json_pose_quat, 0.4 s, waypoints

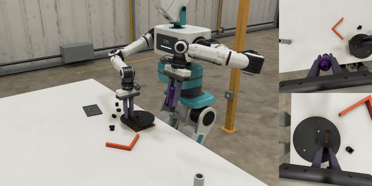R 422 25 52, -1 0 -100, 100 4 -1, 21. L 360 334 236, 17 0 -98, 5 -100 0, 33. Base. Camera 1081 1237 751, -48 -79 -38, -85 52 -2
{"right": {"position": [0.422, 0.025, 0.052], "rotation": [0.002, -0.692, -0.722, 0.004], "gripper": 0.021}, "left": {"position": [0.360, 0.334, 0.236], "rotation": [0.000, -0.996, -0.024, -0.087], "gripper": 0.033}, "base": [0.000, 0.000, 0.000]}

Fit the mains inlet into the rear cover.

{"right": {"position": [0.421, 0.025, 0.050], "gripper": 0.036}, "left": {"position": [0.359, 0.334, 0.237], "gripper": 0.023}}
